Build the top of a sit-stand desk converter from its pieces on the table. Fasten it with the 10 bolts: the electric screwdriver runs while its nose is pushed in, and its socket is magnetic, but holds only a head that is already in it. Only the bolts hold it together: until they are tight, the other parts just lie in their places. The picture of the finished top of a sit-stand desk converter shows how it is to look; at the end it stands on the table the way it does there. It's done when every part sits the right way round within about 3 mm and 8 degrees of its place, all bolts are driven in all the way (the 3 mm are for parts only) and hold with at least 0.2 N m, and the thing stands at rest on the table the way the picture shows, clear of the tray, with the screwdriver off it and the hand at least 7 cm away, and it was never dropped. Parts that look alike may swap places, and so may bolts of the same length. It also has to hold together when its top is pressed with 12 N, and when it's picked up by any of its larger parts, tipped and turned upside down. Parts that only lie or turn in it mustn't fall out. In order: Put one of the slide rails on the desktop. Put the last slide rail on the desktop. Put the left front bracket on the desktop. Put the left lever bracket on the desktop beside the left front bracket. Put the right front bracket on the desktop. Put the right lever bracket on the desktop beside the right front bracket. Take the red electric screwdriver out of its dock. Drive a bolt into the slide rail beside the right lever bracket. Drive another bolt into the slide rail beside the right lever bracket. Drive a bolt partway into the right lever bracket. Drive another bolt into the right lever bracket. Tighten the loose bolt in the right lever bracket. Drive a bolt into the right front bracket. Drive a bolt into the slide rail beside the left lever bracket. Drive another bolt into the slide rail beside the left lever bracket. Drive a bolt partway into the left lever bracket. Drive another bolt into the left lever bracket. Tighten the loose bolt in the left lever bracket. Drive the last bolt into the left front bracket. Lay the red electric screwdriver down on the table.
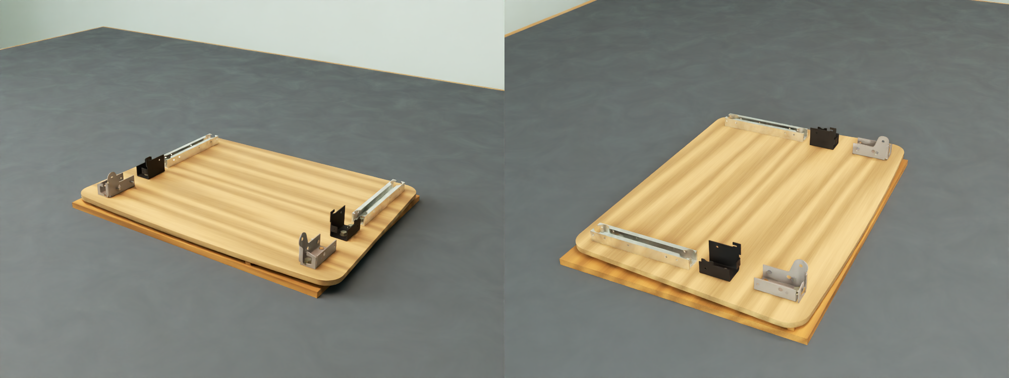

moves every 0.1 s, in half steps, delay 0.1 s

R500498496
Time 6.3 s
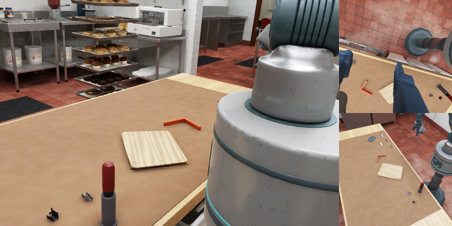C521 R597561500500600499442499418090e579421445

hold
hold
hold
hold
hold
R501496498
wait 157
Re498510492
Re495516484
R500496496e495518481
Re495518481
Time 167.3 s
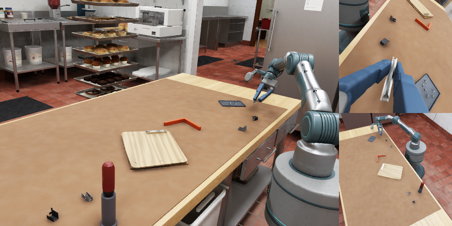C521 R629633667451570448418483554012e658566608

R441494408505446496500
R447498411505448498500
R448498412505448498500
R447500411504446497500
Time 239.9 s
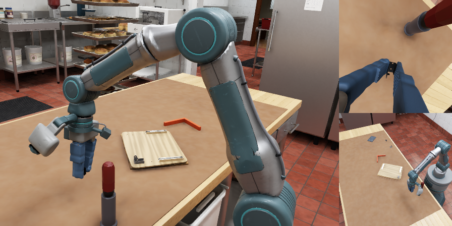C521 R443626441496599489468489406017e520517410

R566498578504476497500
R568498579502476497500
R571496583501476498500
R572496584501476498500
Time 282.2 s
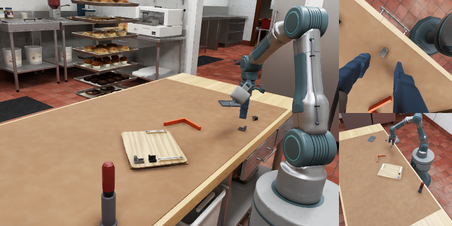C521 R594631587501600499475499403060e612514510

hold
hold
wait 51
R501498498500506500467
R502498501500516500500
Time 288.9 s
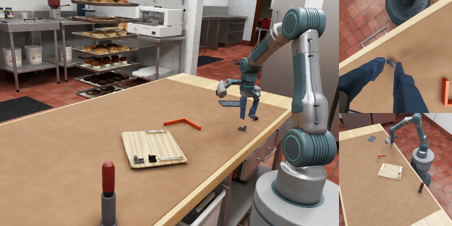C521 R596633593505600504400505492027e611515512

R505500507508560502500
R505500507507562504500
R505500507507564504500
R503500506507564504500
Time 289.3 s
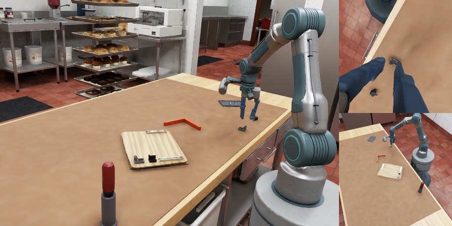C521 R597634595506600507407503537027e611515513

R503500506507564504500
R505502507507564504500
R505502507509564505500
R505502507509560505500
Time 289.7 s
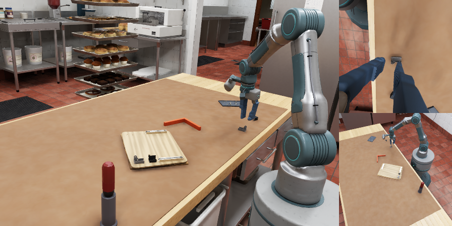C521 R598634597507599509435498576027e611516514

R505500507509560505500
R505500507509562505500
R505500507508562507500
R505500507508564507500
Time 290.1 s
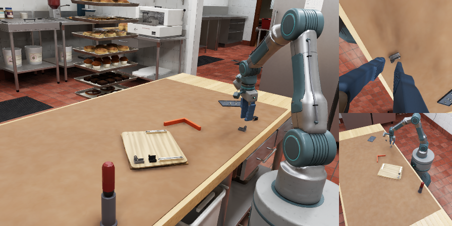C521 R599635599508599512475490596027e611516515

R505500507508564507500
R503500506510564508500
R505502507510560508500
R505504507508554507500
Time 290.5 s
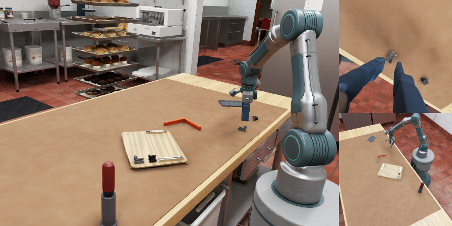C521 R600636601509599514523484596027e611517516

R504514505506542506500
R502526501505524503500
R499532497502512501500
R499526497
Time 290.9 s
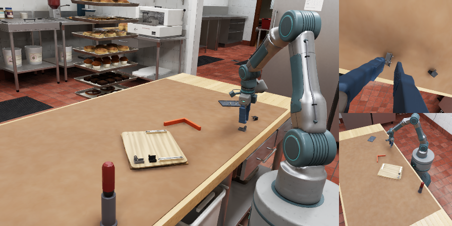C521 R600640602510598515547482586027e611518518

R501514498
R502506497
hold
hold
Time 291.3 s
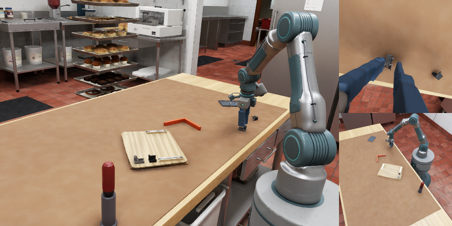C521 R600644602510598515548482586027e610519520

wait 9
R499498497
R497502496
R497504496
R499506497
R501506498
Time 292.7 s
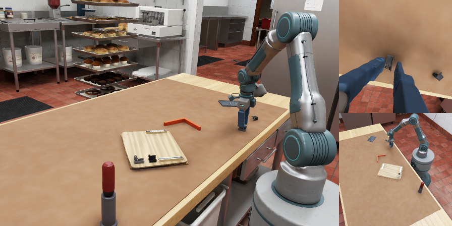C521 R600645602510598515548482586027e610519521

R501506498
R502506497
R502506497
R501506498
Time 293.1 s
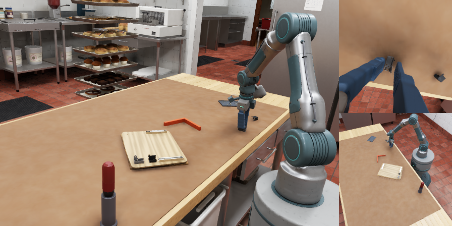C521 R600647602510598515548482586027e609520522

R499506497
R499508497
R499508497
R501508498
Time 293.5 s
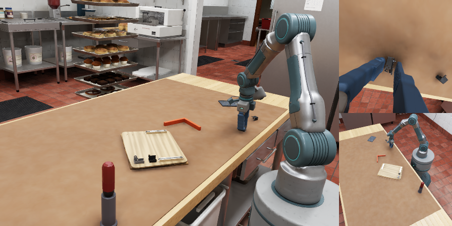C521 R600648602510598515548482586027e609521523

R501506498
R501506498
R501506498
R499506497
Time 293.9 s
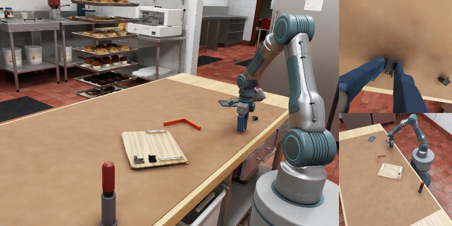C521 R600650602510598515548482586027e609521524

R499506497
R499506497
R501498498
hold
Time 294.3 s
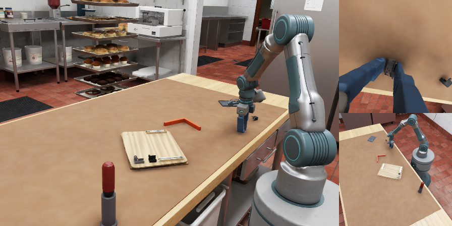C521 R600652602510598515548482586026e609522525

hold
R499498497
hold
hold
R499498497502500501488
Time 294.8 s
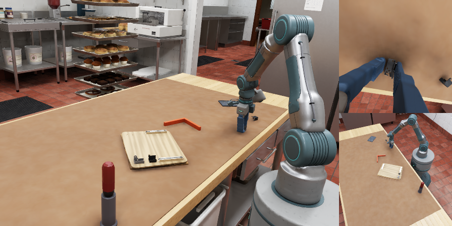C521 R600651602510598515548482586026e609522525

hold
hold
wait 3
R501496498
R501492498
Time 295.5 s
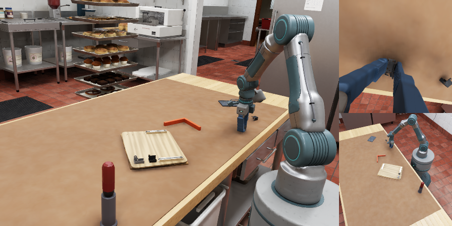C521 R600652602510598516548482586020e609521525

R501486498
R501478498
R501468498
R501460498
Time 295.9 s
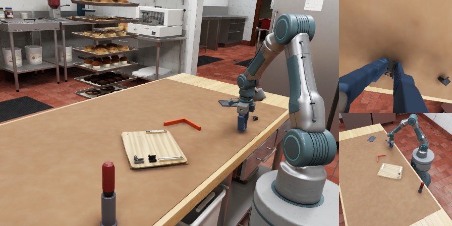C521 R600649602510598516548482586020e609521523

R499460497
R499464497
R501474498
R501484498
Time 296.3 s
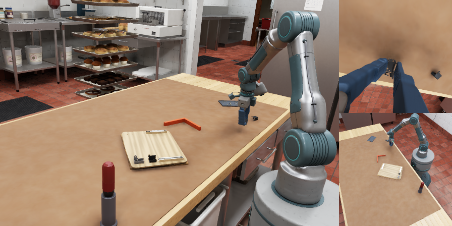C521 R600642602510598516548482586020e610518519

hold
hold
R501498498
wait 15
R499496497
R497488496501498498500
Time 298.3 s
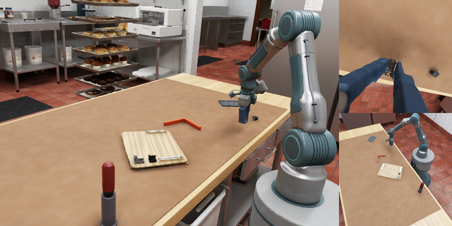C521 R600640602510598516548482586020e610518518

R490478494499492497500
R470476488497476498500
R450482479493460496500
R432490474492448493500
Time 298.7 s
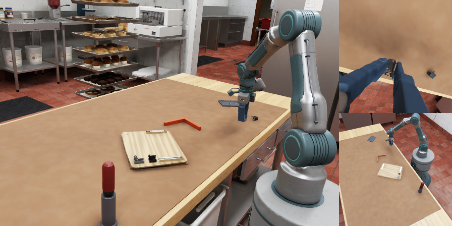C521 R597637601510598515541482590020e610517516

R423496471492442493500
R421498470491440495500
R422498468490438497500
R422498468490438497500
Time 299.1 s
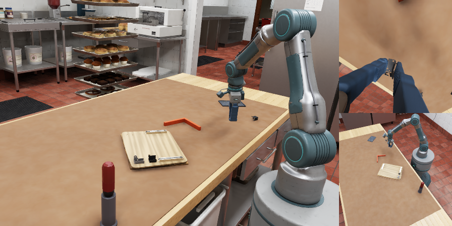C521 R581636596509599513500487599020e604517514

R420498471490438497500
R419500473490438497500
R419500473492436498500
R421498470492436498500
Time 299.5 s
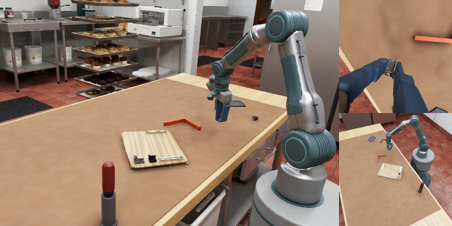C521 R564636590507599509455495589020e598518514

R423496471491436500500
R423496471491438500500
R420496471491438500500
R420498471491436500500
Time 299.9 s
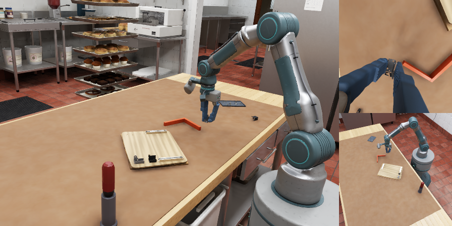C521 R547636584505600506419501558020e591520515

R420498471493436501500
R423498469492436502500
R424498467492434502500
R422498468492432502500
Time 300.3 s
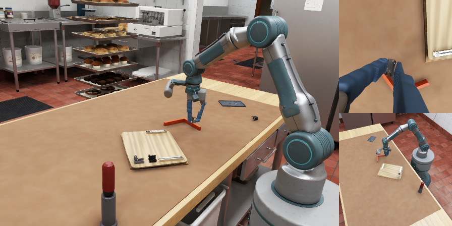C521 R530636579504600502401504514020e583524515

R417496468492430502500
R417496468492430502500
R421498470491432504500
R423498471491434504500
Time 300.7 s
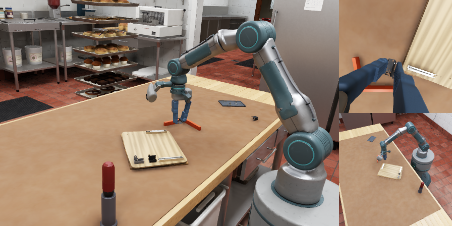C521 R513636572504600498407502463020e574529516

R422498472491434504500
R422498472493434505500
R421498474492434507500
R422498472492434507500
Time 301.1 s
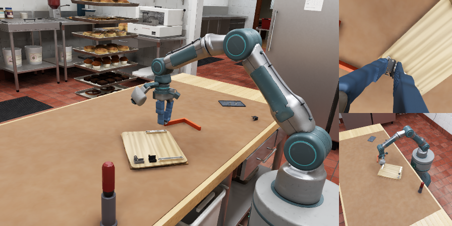C521 R496636567504600492436497423020e564536517

R424498472492434507500
R423498469492434507500
R424496472492434507500
R426500473492436507500
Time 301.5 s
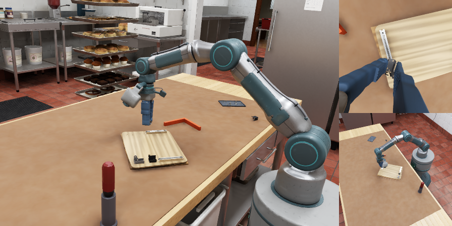C521 R479636561504599488481489403020e553546518

R433506476492442507500
R452520483493458505500
R475532491495476504500
R493532496
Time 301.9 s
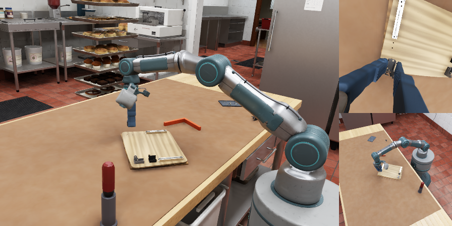C521 R464638556506598484522483404020e542561519

R501526498
R503522499500500500500
R503516499
hold
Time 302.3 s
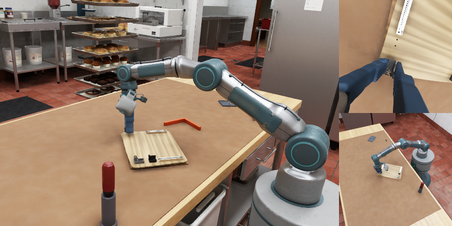C521 R463645556506598483526482405020e541564519

hold
hold
hold
R503498499
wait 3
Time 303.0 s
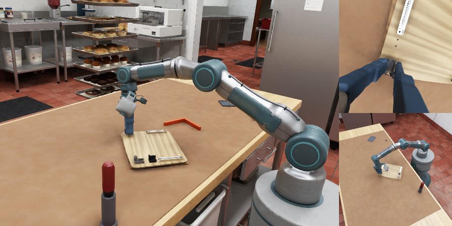C521 R463646556506598483526482405020e541565519

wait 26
R504500497
R505502496502500501500
R503504495502502501500
R503504495
R504506497
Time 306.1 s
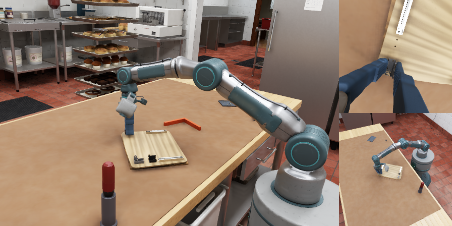C521 R463646555506598484526483405020e541564519

R504504497
R503504499
R503504499
hold
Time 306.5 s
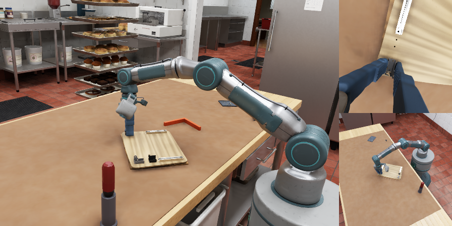C521 R464647555506599484525483405020e541563519

R502506501
R500506500
R503498499
hold
hold
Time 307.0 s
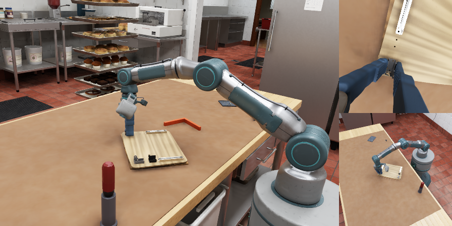C521 R464647555506598483525483405020e541564519

hold
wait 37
R501496498499500502500
hold
R502498497
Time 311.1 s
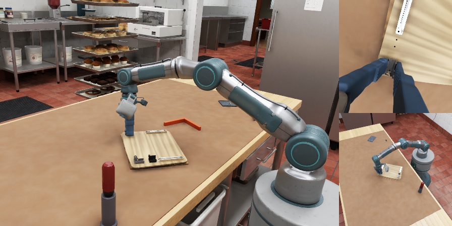C521 R464647555505598483525482405020e541563519

hold
R502500497498498499500
R501500498
hold
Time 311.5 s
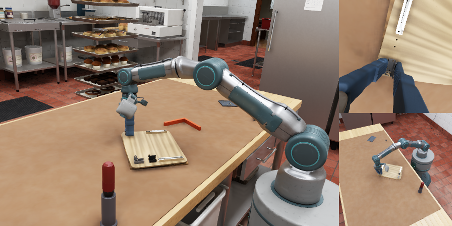C521 R464647555505598483526482405020e541563519

hold
hold
R499502497
R501502498
R503498499
R501500498
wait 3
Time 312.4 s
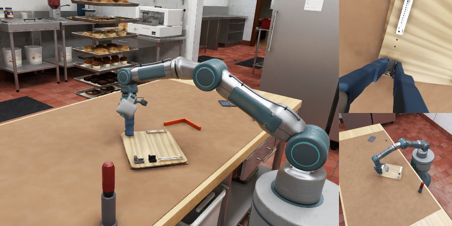C521 R464647555506598482526482405020e541564519

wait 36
R502500497
hold
hold
R503502495
R505502496
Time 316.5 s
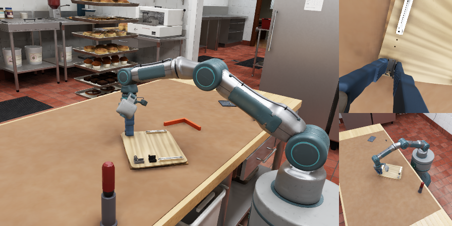C521 R464647555506598483526482405020e541564519

R505502498
R503502499
hold
R501504498
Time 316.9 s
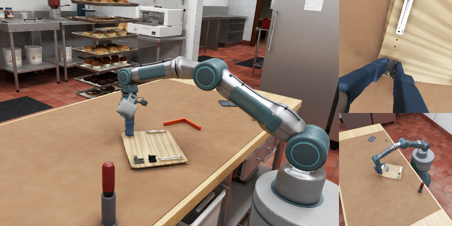C521 R464647555505598483526482405020e541564519

R499504497
hold
R501504498
R503498499
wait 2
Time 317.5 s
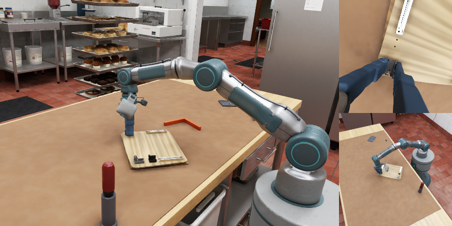C521 R464647555506598482526481405020e541564519

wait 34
R503496499
hold
R504498497
hold
R504498500
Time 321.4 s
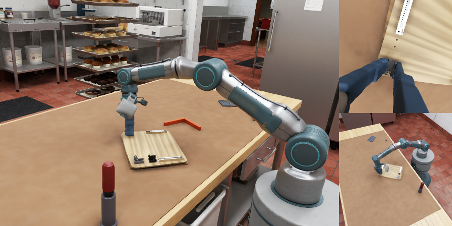C521 R464647555506598483526482405020e541564519

hold
R502500501
R500500500
hold
R501500498
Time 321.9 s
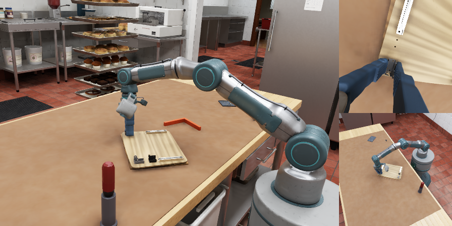C521 R464647555506598482526481405020e541564519

hold
R504500497
hold
hold
hold
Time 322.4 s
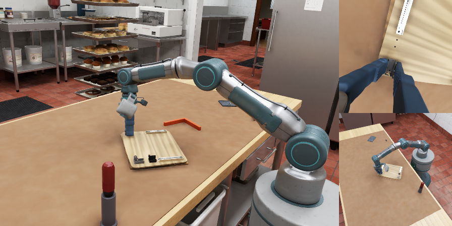C521 R464647555505598483526482405020e541564519

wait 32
R503500499
R503500499500500500515
R503500499500500500507
hold
hold
hold
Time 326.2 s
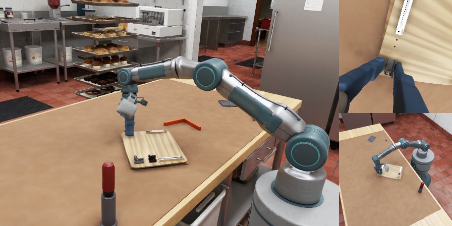C521 R464648555506598483526482405026e541564519

hold
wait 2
R502492497
R502478497
R501462498
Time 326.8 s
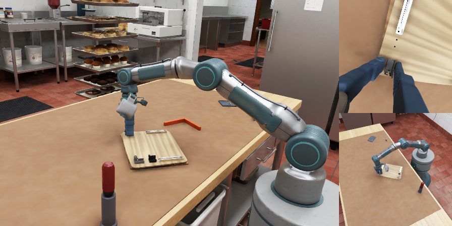C521 R464647555506598482526482405027e541564519

R503456499
R505462498
R503478499
R503492499
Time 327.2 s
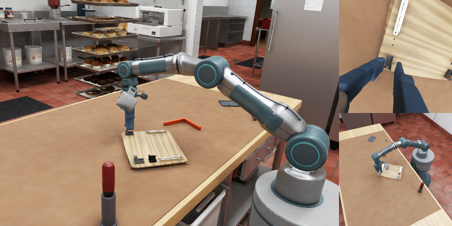C521 R464639555505598483526482405027e542561518

hold
hold
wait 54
R503496499500500500533
R508492502500502500500
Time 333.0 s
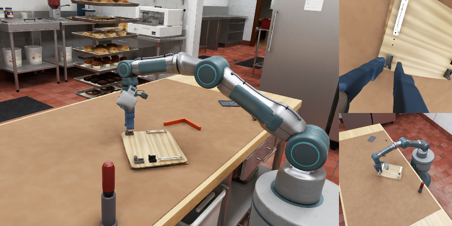C521 R464639555506598482526482405027e542561518

R513484505502504501500
R537480516502510501500
R563480531503516499500
R585486545503520499500
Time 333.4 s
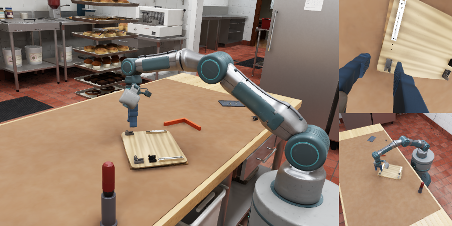C521 R469637557505598483521483404060e545557518

R595492551503524499500
R600494551503526499500
R598492550504526500500
R595492551505524498500
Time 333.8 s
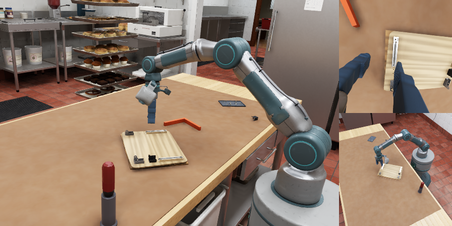C521 R489635568502599485504484401060e558544521

R594494553504524497500
R596496554504524497500
R599494553504524497500
R599492553504524497500
